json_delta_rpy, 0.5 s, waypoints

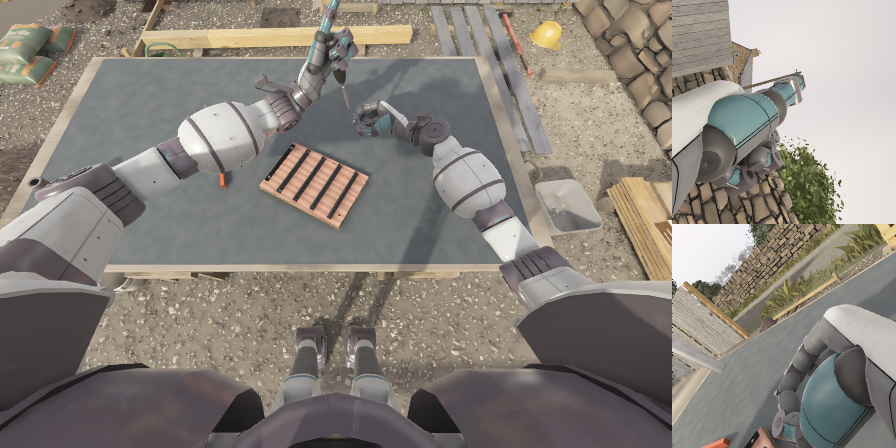R 718 -55 130, -11 96 -24, 99 11 -2, 0, tips 24 50 133, 28 66 135, 9 56 78. L 663 -51 402, -40 -77 50, -92 32 -24, 0, tips 85 -117 98, 32 -46 83, 7 -42 72. Base. Head 0 68. Camera 129 0 726, 38 0 -93, 0 -100 0

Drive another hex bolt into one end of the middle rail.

{"right": {"position": {"x": -0.2, "y": 0.0, "z": 0.6}, "thumb": {"thumb_x": 0.9, "thumb_y": 3.8, "thumb_z": -2.0}, "index": {"index_x": 0.3, "index_y": -1.9, "index_z": -0.9}}, "left": {"position": {"x": 5.0, "y": -16.6, "z": -41.8}, "rotation": {"roll": -0.2, "pitch": 0.3, "yaw": 2.8}, "thumb": {"thumb_x": -1.7, "thumb_y": -0.7, "thumb_z": 0.4}, "index": {"index_x": -0.1, "index_y": -1.8, "index_z": -4.2}, "middle": {"middle_x": 0.4, "middle_y": -3.6, "middle_z": -2.3}}, "base": {"forward": 0.0, "left": 0.2, "turn_left": 0.0}}
